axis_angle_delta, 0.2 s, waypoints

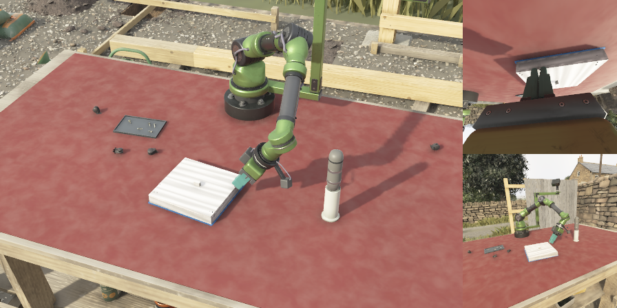R 442 133 51, -7 -57 -82, 100 -10 -1, 6. Camera 1655 613 1116, -74 -31 -60, -37 93 -2

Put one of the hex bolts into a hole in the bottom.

position: 0.0 0.0 -0.4; rotation: -0.99 -0.17 0.01 0.5; gripper: 0.0
